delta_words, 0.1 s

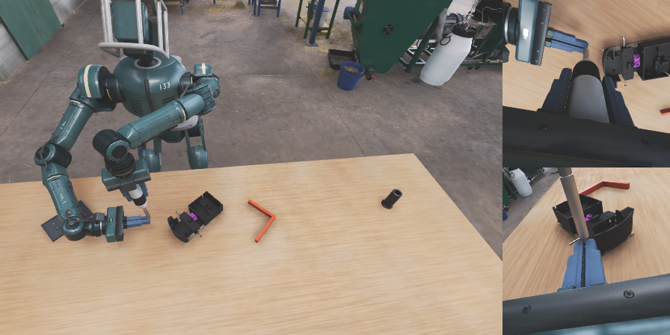R -320 778 411, 93 22 30, 31 0 -95, 2. L -309 624 414, 0 100 1, 91 0 41, 37. Base. Camera 863, 5 75 65, 100 -6 0

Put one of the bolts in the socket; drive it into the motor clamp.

R up 2 tipaway 0 close 1 L left 1 ccw 26 close 37
